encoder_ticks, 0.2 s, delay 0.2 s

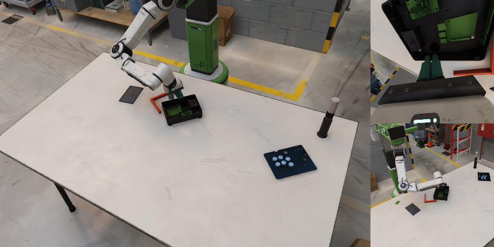R joints 31 57 -96 102 -102 90 32, 607 226 845, -35 13 -93, 59 -73 -33, 6. Torso joints 446. Base. Camera 1587 932 1897, -56 -40 -73, -50 86 -9
2398,2694,955,3208,892,3076,2413,6,446,0,0,2048

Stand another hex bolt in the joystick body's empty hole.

2172,2724,1032,3100,871,3135,2762,4,447,0,0,2048
